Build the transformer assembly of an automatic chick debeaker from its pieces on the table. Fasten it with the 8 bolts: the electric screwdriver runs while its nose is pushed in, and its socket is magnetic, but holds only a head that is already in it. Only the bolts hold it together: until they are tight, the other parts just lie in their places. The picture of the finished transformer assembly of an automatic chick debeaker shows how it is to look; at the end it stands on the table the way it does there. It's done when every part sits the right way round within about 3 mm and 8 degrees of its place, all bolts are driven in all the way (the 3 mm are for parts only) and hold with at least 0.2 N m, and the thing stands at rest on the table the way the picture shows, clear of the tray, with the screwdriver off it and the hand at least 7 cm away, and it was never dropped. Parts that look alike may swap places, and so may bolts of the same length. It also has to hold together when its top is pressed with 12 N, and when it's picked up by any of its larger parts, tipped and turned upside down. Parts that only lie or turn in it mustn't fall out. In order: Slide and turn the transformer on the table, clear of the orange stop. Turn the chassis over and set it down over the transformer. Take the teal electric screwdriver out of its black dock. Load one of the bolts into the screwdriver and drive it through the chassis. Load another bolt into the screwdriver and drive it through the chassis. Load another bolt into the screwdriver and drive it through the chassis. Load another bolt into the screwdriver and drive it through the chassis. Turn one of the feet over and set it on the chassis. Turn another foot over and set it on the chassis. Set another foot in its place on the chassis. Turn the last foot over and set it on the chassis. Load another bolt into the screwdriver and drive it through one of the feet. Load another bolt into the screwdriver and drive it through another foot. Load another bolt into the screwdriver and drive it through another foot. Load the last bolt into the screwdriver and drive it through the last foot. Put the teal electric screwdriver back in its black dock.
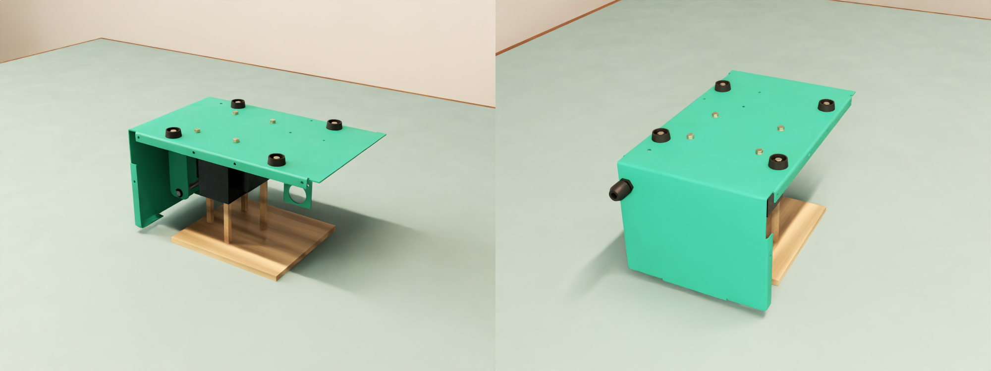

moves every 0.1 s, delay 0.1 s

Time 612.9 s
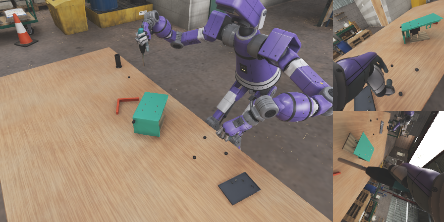C540 R455623532421534449555500416000t565596578i521536585m505531577r488523556e519652612 L566682413497599516597500523013t517473606i518434608m507456574r490460566e664639423

L508536492491506500500
L508534492492505500500
L507530493493505500500
L506524495494504500500
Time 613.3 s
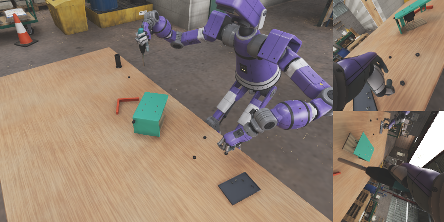C540 R455623532421534449555500416000t565596578i521536585m505531577r488523556e519652612 L570697409497600504599502514013t517473606i518434608m507456574r490460566e667641425

L503513498496502500500
L501504499
hold
hold
hold
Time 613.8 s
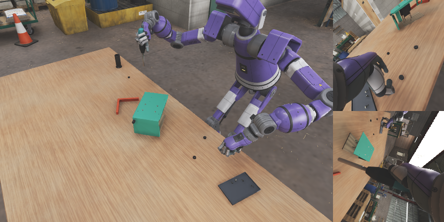C540 R455623532421534449555500416000t565596578i521536585m505531577r488523556e519652612 L571702408497600499599503511013t517473606i518434608m507456574r490460566e667642426

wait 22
L500501502496500499500
L500503506487500498500
L500505509480500497500
L500506510477500497500
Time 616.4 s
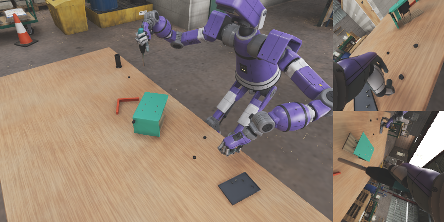C540 R455623532421534449555500416000t565596578i521536585m505531577r488523556e519652612 L571703408499600491599502511013t517473606i518434608m507456574r490460566e668642426

L499507509477500498500
L499507508477500498500e496516504
L498507508476501497500
L498506508476501497500
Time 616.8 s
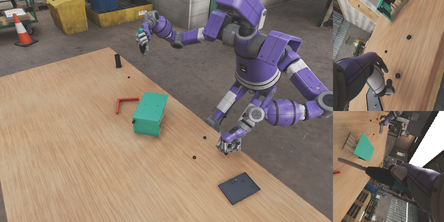C540 R455623532421534449555500416000t565596578i521536585m505531577r488523556e519652612 L571706411502591458599502510013t517473606i518434608m507456574r490460566e667648428

L499508507477500497500
L500510505477499497500
L500510503481500498500
L500505501490500499500
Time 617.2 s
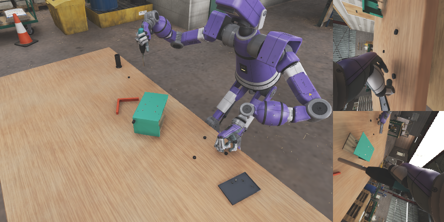C540 R455623532421534449555500416000t565596578i521536585m505531577r488523556e519652612 L570708413506571429600502510013t517473606i518434608m507456574r490460566e663660432

hold
hold
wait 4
L500502500
L500506500
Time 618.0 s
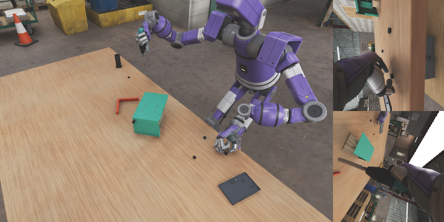C540 R455623532421534449555500416000t565596578i521536585m505531577r488523556e519652612 L570709413506564424600502510013t517473606i518434608m507456574r490460566e663663434

L501507501
hold
hold
hold
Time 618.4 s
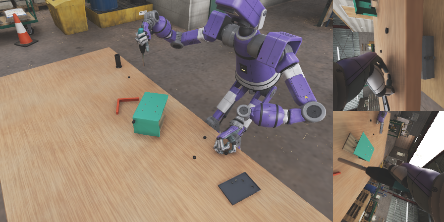C540 R455623532421534449555500416000t565596578i521536585m505531577r488523556e519652612 L570711413506564424600502510013t517473606i518434608m507456574r490460566e663664434

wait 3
Lt501499500i500501500
Lt500495500i500505500
hold
Li500505500
Lt501498500i501505500
Lt501498500i501505500
